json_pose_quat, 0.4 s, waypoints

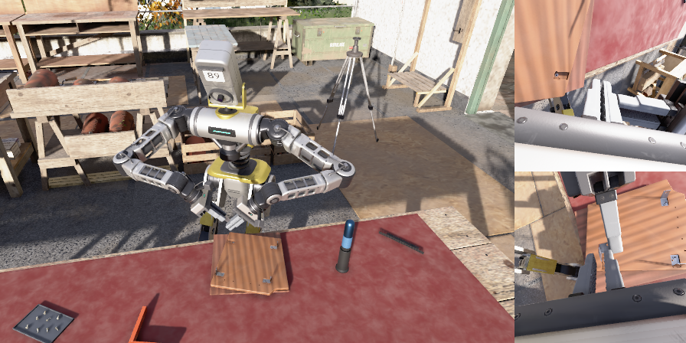R 371 96 149, -21 68 -70, 96 29 0, 13. L 385 134 124, 20 -67 -71, 21 -68 70, 3. Base. Camera 1331 532 1005, -81 -25 -53, -30 95 0
{"right": {"position": [0.371, 0.096, 0.149], "rotation": [0.310, -0.551, -0.740, -0.228], "gripper": 0.013}, "left": {"position": [0.385, 0.134, 0.124], "rotation": [0.376, 0.915, 0.137, 0.054], "gripper": 0.003}, "base": [0.000, 0.000, 0.000]}

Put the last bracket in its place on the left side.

{"right": {"position": [0.368, 0.105, 0.141], "rotation": [0.311, -0.552, -0.739, -0.228]}, "left": {"gripper": 0.000}}
